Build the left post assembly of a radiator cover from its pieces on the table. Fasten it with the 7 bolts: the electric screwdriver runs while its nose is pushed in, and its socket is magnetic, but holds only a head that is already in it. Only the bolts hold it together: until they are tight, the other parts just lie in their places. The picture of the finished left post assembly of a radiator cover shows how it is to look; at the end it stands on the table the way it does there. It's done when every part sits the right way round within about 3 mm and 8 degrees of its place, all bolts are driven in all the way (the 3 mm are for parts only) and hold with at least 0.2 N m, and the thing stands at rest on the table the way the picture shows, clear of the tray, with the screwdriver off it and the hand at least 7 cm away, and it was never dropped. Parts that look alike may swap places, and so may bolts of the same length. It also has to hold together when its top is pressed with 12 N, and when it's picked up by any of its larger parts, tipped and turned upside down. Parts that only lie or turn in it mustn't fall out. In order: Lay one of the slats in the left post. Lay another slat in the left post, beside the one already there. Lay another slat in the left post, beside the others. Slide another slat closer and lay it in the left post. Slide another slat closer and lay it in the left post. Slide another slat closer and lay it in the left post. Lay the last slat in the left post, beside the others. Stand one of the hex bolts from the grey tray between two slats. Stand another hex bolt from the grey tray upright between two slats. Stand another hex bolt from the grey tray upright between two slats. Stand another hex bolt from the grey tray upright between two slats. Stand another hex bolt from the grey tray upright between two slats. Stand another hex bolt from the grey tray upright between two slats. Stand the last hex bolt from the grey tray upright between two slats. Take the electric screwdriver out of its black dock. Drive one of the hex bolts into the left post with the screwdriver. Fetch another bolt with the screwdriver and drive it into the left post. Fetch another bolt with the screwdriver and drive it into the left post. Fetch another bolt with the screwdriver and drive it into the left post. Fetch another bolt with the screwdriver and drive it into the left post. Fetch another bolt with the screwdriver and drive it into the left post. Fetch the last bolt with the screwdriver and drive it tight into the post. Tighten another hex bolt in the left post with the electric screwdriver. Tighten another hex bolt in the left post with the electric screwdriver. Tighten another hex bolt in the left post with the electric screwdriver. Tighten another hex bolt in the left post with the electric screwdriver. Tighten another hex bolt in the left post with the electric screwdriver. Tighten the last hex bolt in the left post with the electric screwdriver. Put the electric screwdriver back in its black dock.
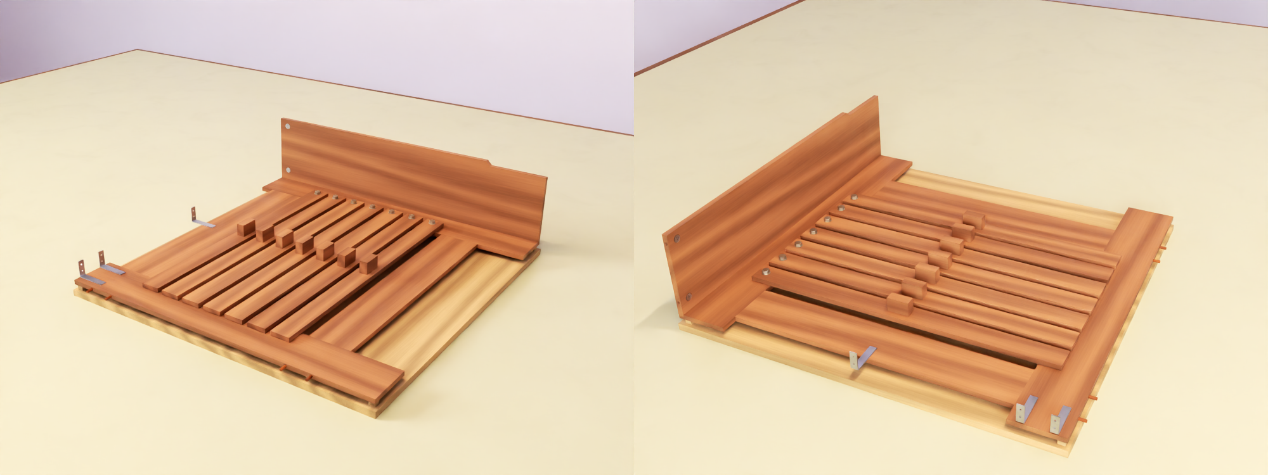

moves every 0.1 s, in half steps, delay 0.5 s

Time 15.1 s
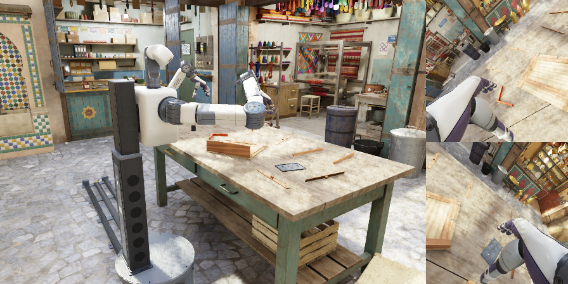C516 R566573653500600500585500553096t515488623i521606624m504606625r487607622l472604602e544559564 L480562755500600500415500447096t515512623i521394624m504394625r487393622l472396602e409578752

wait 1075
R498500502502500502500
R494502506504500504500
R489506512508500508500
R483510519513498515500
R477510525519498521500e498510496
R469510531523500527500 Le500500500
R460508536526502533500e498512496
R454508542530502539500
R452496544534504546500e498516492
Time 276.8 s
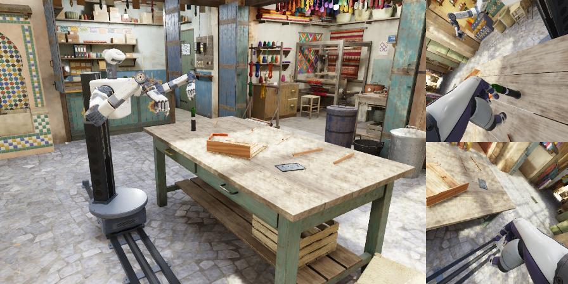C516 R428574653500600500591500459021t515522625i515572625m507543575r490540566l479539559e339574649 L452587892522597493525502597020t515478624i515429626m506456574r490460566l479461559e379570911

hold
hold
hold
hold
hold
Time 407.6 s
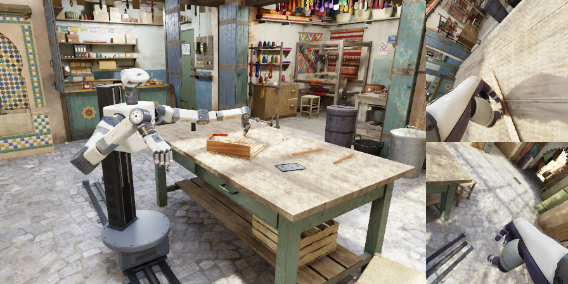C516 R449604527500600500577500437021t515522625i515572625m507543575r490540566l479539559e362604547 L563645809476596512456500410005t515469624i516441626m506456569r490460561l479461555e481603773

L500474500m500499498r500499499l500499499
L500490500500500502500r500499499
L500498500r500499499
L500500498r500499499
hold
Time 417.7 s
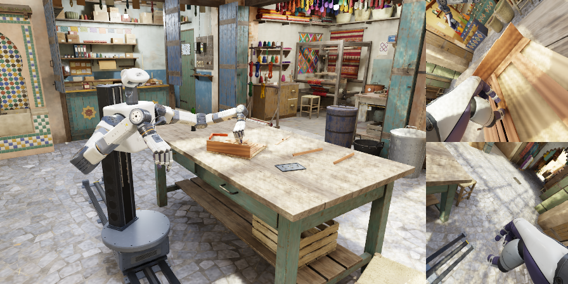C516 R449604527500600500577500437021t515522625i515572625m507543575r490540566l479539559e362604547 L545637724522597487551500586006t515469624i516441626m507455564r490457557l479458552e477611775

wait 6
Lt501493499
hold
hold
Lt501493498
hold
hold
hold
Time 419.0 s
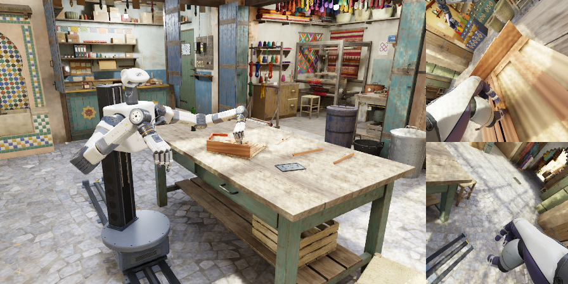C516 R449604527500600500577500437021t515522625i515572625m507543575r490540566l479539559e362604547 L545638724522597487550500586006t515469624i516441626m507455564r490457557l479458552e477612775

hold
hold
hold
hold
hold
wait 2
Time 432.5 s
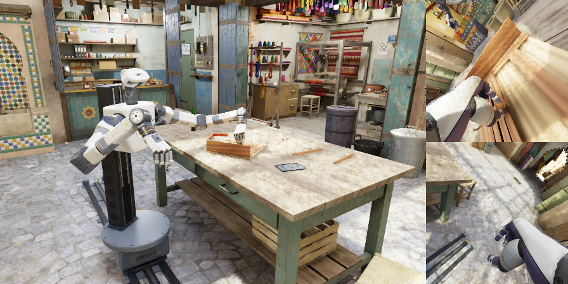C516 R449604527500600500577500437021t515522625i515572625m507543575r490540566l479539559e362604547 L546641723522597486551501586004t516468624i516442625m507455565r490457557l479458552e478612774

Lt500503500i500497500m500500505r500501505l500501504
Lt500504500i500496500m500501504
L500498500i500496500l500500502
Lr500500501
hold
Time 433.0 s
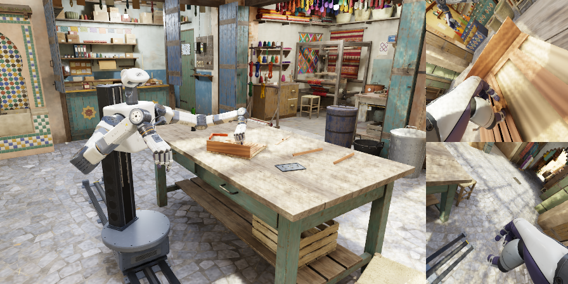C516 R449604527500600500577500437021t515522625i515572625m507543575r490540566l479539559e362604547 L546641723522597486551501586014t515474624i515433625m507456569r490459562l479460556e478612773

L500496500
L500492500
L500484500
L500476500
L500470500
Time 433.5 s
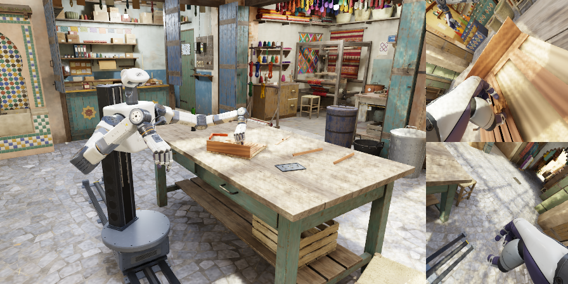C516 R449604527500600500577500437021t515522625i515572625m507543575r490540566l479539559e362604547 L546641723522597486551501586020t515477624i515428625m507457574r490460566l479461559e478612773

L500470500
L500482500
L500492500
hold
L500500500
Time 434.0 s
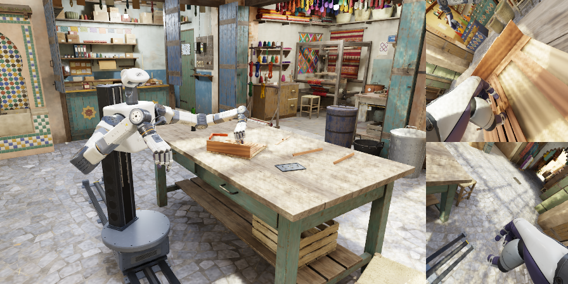C516 R449604527500600500577500437021t515522625i515572625m507543575r490540566l479539559e362604547 L546638723522597486551501586020t515478624i515428625m507457574r490460566l479461559e478611773

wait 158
L500494500
L500474500
L500452500e506476500
L500434498
L500430500
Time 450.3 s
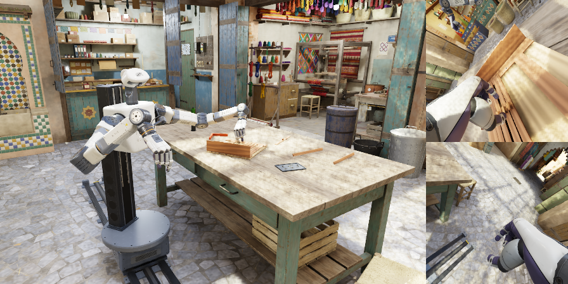C516 R449604527500600500577500437021t515522625i515572625m507543575r490540566l479539559e362604547 L546634723522597486551501586020t515478624i515428625m507457574r490460566l479461559e479610773

L500444500
L500464500
hold
L500494500
L500500500
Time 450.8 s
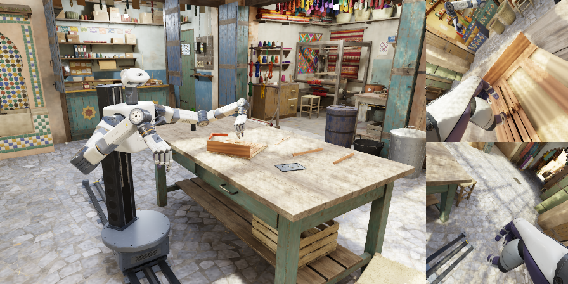C516 R449604527500600500577500437021t515522625i515572625m507543575r490540566l479539559e362604547 L546623723522597486551501586020t515478624i515428625m507457574r490460566l479461559e480606773

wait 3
B502499500
B509494500
B519487500
B529480500
B537475500
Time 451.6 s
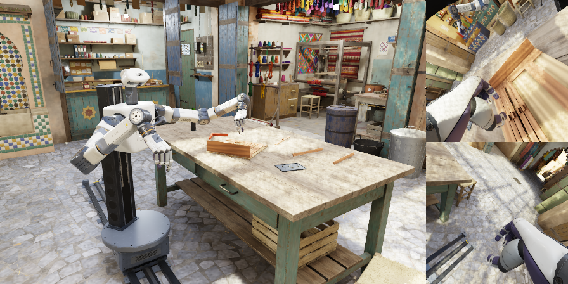C516 R449604527500600500577500437021t515522625i515572625m507543575r490540566l479539559e362604547 L546617723522597486551501586020t515478624i515428625m507457574r490460566l479461559e482602771

B545470500
B550467501
B552465501
B553463500
B553463500
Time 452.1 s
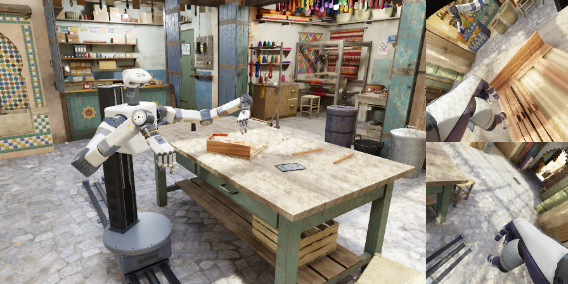C516 R455604517500600500577500437021t515522625i515572625m507543575r490540566l479539559e367604539 L552617714522597485551501586020t515478624i515428625m507457574r490460566l479461559e486602763

B552466500
B546470500
B539473500
B532478501
B523484501
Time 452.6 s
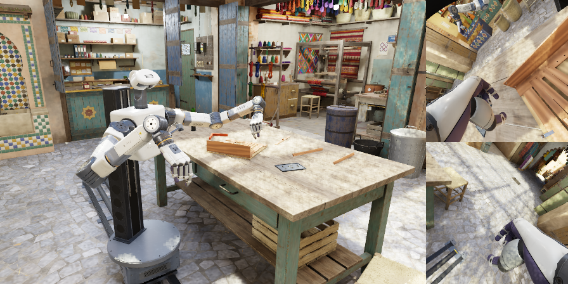C516 R472604489500600500577500437021t515522625i515572625m507543575r490540566l479539559e384604512 L569617685522597486551501586020t515478624i515428625m507457574r490460566l479461559e503602736

B513491500
hold
hold
hold
hold
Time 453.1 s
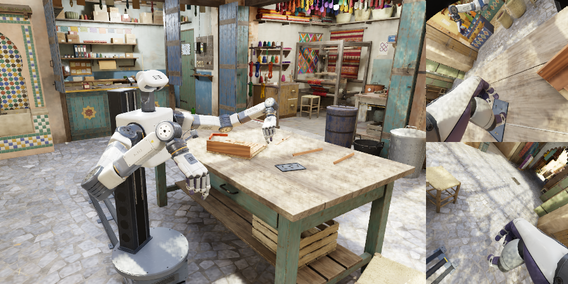C516 R487605466500600500578500437021t515522625i515572625m507543575r490540566l479539559e399604488 L583617663522597486551501586020t515478624i515428625m507457574r490460566l479461559e518602712

hold
hold
hold
hold
hold
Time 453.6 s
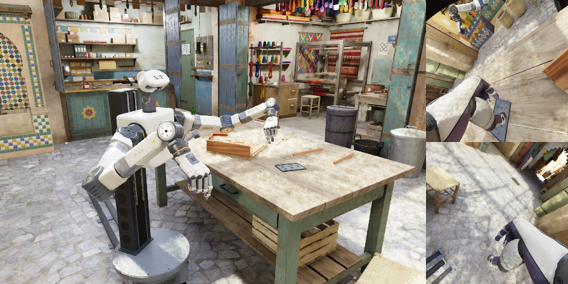C516 R488604465500600500578500437021t515522625i515572625m507543575r490540566l479539559e401604485 L584616662522597486551501586020t515478624i515428625m507457574r490460566l479461559e520602709

hold
hold
hold
Lt500501500i500499500
Lt500507502i500492502
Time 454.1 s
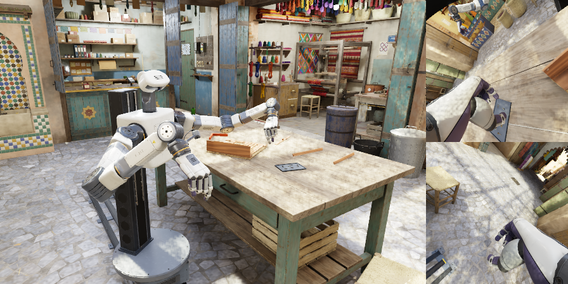C516 R488604465500600500578500437021t515522625i515572625m507543575r490540566l479539559e401604485 L584617661522597486551501586020t515478624i515428625m507457574r490460566l479461559e520602709

Lt500518502i500481501
Lt500526500i500474499
Lt501525498i501476497
Lt500518497
Lt500509498i500494498
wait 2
Li500499500
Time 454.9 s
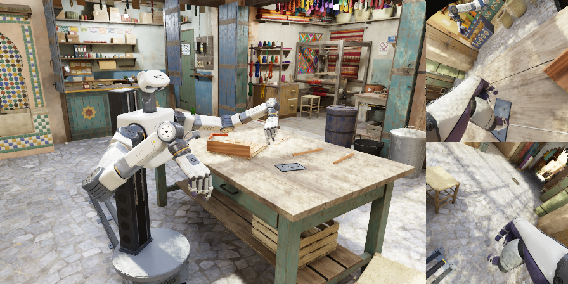C516 R488604465500600500578500437021t515522625i515572625m507543575r490540566l479539559e401604485 L584617661522597486551501586046t515494626i515409627m507457574r490460566l479461559e520602709

hold
hold
hold
hold
L502502506500496500500t500496501i500505501
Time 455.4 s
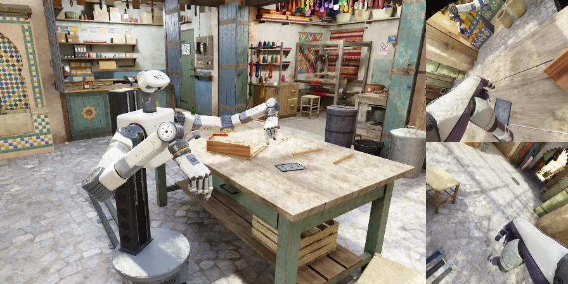C516 R488604465500600500578500437021t515522625i515572625m507543575r490540566l479539559e401604485 L584617661522597486551501586071t515512623i515395624m507457574r490460566l479461559e520602709

L507504520500490498500
L512506541500482496500t500492501i500508501
L517508559502474494500t500493501i500508501
L521510571502468494500t500489499i500507500
L522512577502466492500t500491497i500506500
L524514577502464492500t500491492i500507496
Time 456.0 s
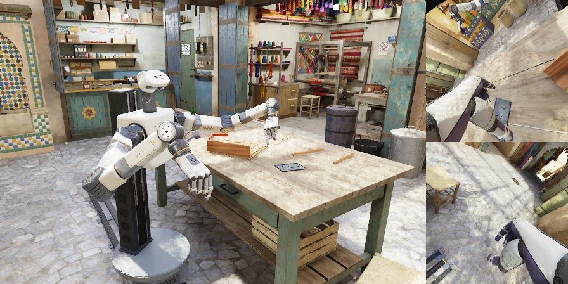C516 R488604465500600500578500437021t515522625i515572625m507543575r490540566l479539559e401604485 L585617662522597486549501587068t515510624i515398625m507457574r490460566l479461559e520602709

L524512577502464492500t500495493i500506494
L526512577502464492500t500497494i500505492
L526512577502464492500t500496493i500504492
L524514575502464490500t500494491i500504492
L524514575502464490500i500504493
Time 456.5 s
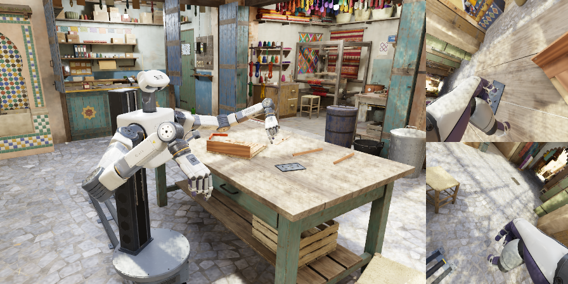C516 R488604465500600500578500437021t515522625i515572625m507543575r490540566l479539559e401604485 L590619679530595494526498597048t515495623i515409625m507457574r490460566l479461559e514603719

L524514575502464490500t501495495i501504494e472490531
L524514575502466492500t500498500i500501500
L524514575504466492500t500494498i500505499m500500499r500500499l500500499
L527512573504464490500t501488497i502512496m500500497r500500497l500500497
L527510573504464490500t501488496i502512495
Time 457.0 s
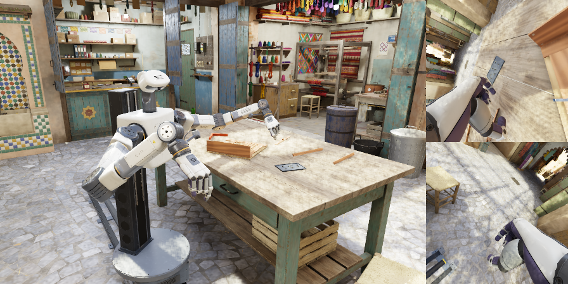C516 R488604465500600500578500437021t515522625i515572625m507543575r490540566l479539559e401604485 L597623699536593507493495600034t516487610i515419612m507457574r490460566l479461559e507602728

L526512575504466490500t502484495i503515493m500500497r500500497l501500497
L526512575504466490500t501491498i501507498m500500497r500500497l501499498
L524514575505464488500t500506502i499494503m500500503r500500502l500500502
L524514577505464488500t499511504m500501503r500500502l499500503
L526514577504464490500m500500504
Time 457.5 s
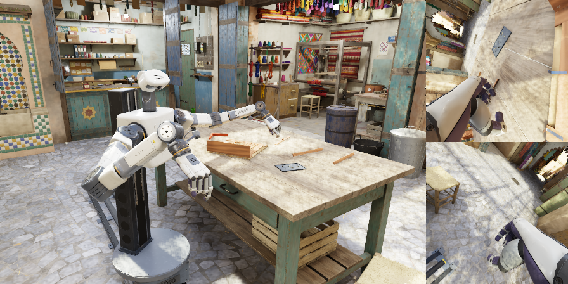C516 R488604465500600500578500437021t515522625i515572625m507543575r490540566l479539559e401603485 L603626717538590520465494593022t516479606i516427608m507457573r490460565l479461558e501601734

L528518575504466490500r500500502l500500502
L529524573504466490500
L523534563504470490500r500500502
L514548541502480494500
L507554520502490496500
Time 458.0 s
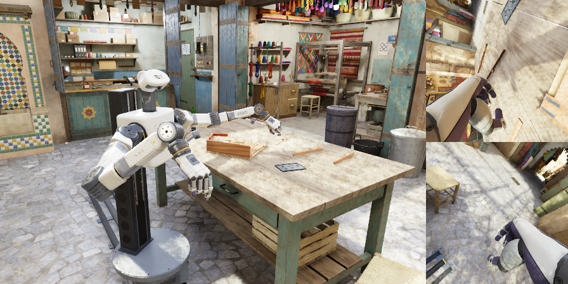C516 R488604465500600500578500437021t515522625i515572625m507543575r490540566l479539559e401603485 L610629740537585536435496576016t517475606i517430607m507457573r490460564l479460558e499601736

L504546506
L500530502
Le498498504
hold
hold
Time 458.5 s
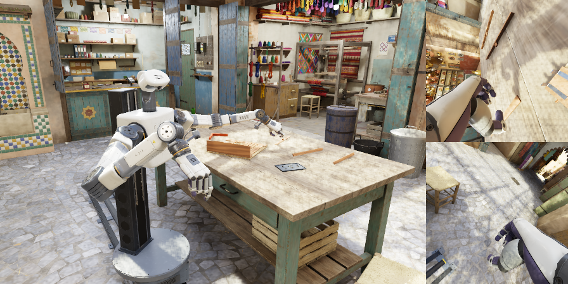C516 R488604465500600500578500437021t515522625i515572625m507543575r490540566l479539559e401603485 L615638755533582547418500558019t517477606i517429607m507457574r490460566l479461560e502603732

hold
hold
hold
hold
hold
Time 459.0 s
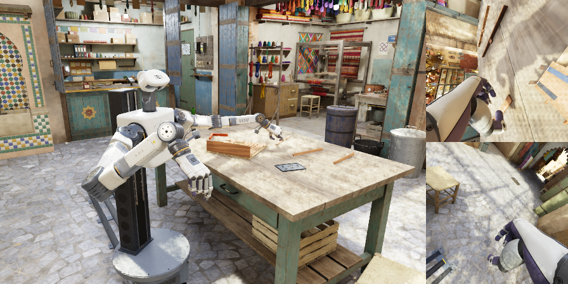C516 R488604465500600500578500437021t515522625i515572625m507543575r490540566l479539559e401603485 L616643756533582547418500557019t517477606i517429607m507457574r490460566l479461560e502605732

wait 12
L502506500
L504514498
L504522496
L502528498
L500528500500500502500
L500522500
L500514500
L500508502
L500504502
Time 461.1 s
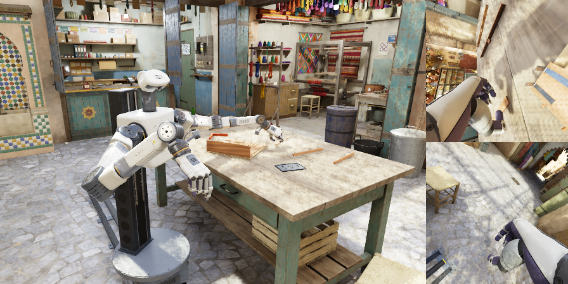C516 R488604465500600500578500437021t515522625i515572625m507543575r490540566l479539559e401603485 L616646755533582547418500557019t517477606i517429607m507457574r490460566l479461560e502606732

hold
hold
Lt501500500i500500501
hold
hold
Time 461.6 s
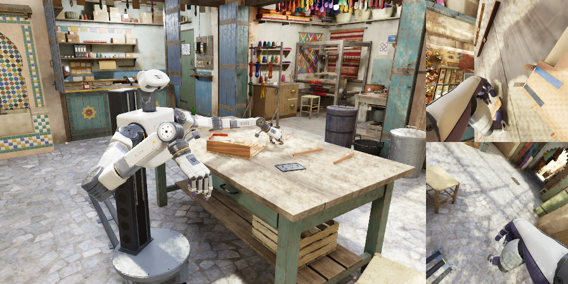C516 R488604465500600500578500437021t515522625i515572625m507543575r490540566l479539559e401603485 L616650755532582547418500557019t516477606i517429607m507457574r490460566l479461560e503607730

Lt501498500i500502501
Lt501495500i501505501
L500500502
Li501505500
Lt500498500i501505500
L500502500i500505500
Lt500498500i500505500
Lt500497500i500505500
Lt500496500i501505500
Lt500502500i501505500
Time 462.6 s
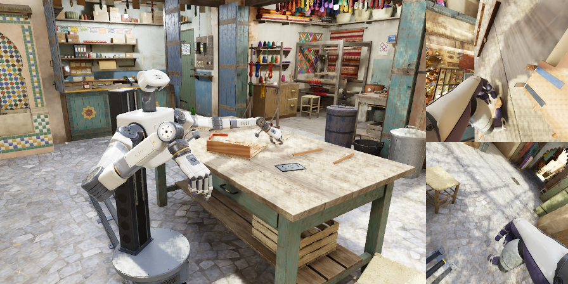C516 R488604465500600500578500437021t515522625i515572625m507543575r490540566l479539559e401603485 L616650755532582547418500557012t518472606i518434608m507457574r490460566l479461560e503607730

Lt500500499i500501499
Lt500497498i500503498m500500498r500500498l500500498
Lt500495498m500500497r500500497
Lm500500497r500500497l501500497
Li501504498m500500497r500500497
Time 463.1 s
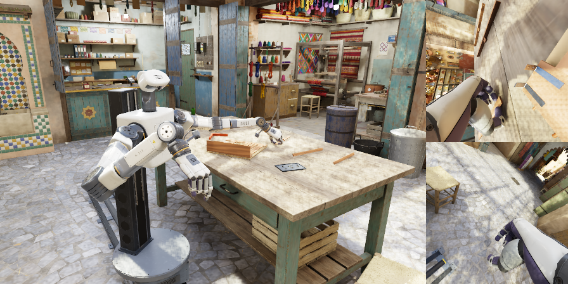C516 R488604465500600500578500437021t515522625i515572625m507543575r490540566l479539559e401603485 L616650755532582547418499557006t518469607i518440608m507457574r490460566l479461560e503607730

Lt501498498m500500497r500500497l500500498
Lm500500497r500500497l500500498
Lm500500497r500500497l500500498
L502502498m500500497l500499498
L507500486500504500500r500499498l500499498
L513496473500508500500m500499498
L520494459500512500500l500499499
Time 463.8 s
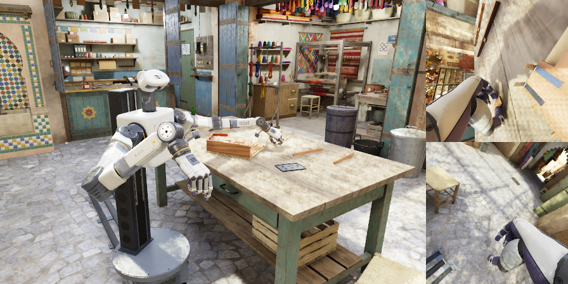C516 R488604465500600500578500437021t515522625i515572625m507543575r490540566l479539559e401603485 L616650755532582547418499557005t518468607i518440608m507457569r490460561l479460556e503607730

L522496451500516500500r499499499
L525500445500518500500t499498499
L527500439500520498500r500499499
L527500435500520500500
L525500435500520500500
L519498433500522500500
